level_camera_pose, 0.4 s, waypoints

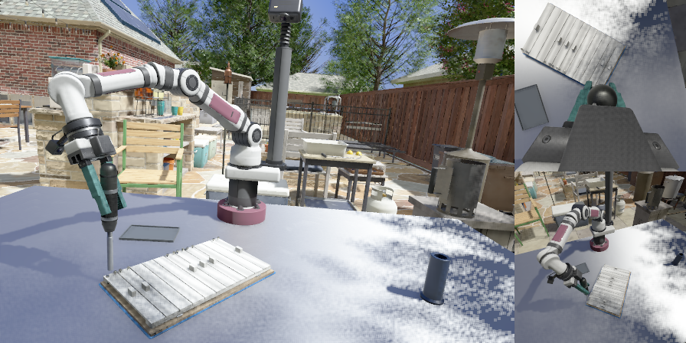R -271 221 605, 41 90 -15, -34 -1 -94, 31. Camera 396, 2 21 98, 100 -7 0
R432555401541590485466499406031

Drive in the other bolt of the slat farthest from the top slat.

R434557403541590485466500406000
